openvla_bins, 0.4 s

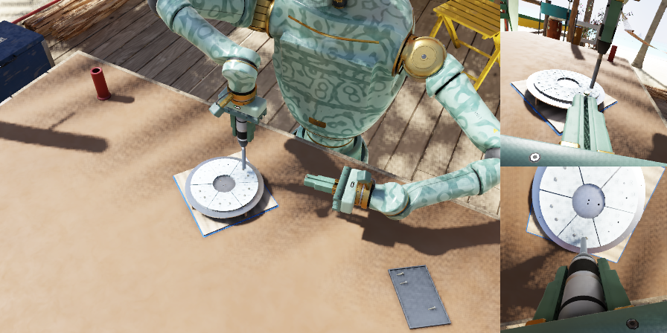R -18 -85 1133, 1 67 74, -87 -37 34, 33. L 151 36 1113, -93 -23 30, 37 -70 61, 2. Base. Camera 976, 0 -66 -75

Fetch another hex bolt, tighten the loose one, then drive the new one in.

126 130 134 128 128 128 52 128 128 128 128 128 128 12 128 128 128
